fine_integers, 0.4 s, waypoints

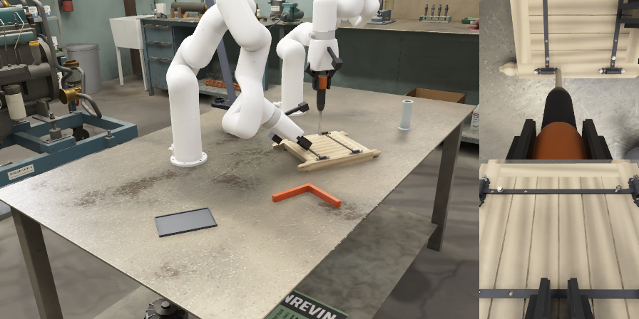R 374 -96 58, 38 65 -66, 86 -51 0, 14. L 351 59 227, 0 -1 -100, -52 -86 0, 37. Camera 1088 -1303 596, -58 71 -39, 78 62 -3
37408,-9625,5819,-22076,-12508,-10017,1403,35126,5876,22741,30218,-8425,94,3700

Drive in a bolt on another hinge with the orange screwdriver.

37306,-9653,5342,-22160,-12548,-9893,1427,35088,5969,22102,30252,-8391,-57,0
